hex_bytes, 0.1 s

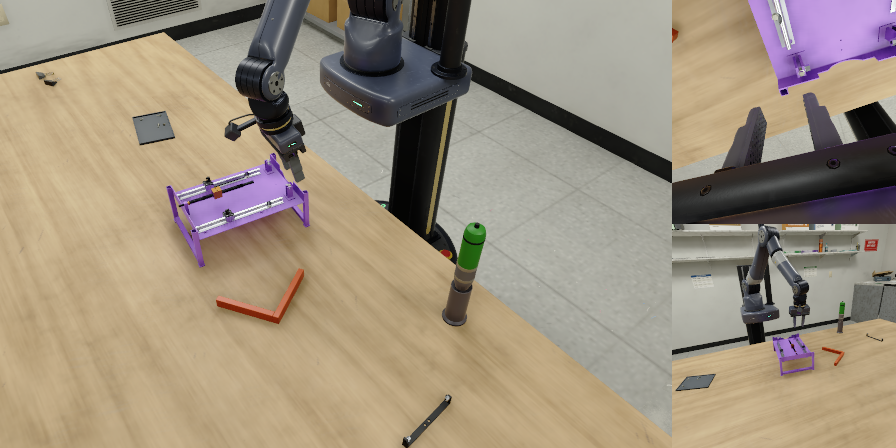R -83 676 912, 21 97 13, -50 0 86, 38. Base. Camera 842, 1 67 74, 100 -1 0

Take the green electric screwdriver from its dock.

7857307687FC81D8016FD800800800
